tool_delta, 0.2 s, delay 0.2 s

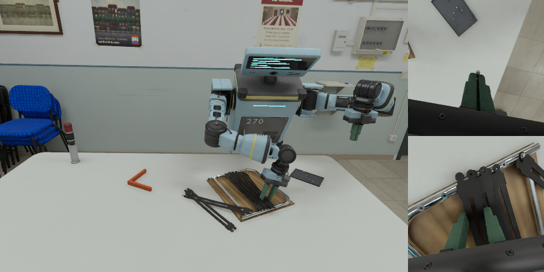R 280 623 833, -32 94 -13, -92 -34 -21, 27. L 654 379 932, 0 100 0, 100 0 2, 2. Base. Camera 654, 1 38 92, 100 -2 0

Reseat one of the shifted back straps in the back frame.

R501500482501500499490 L500500500500500500498 B500500500
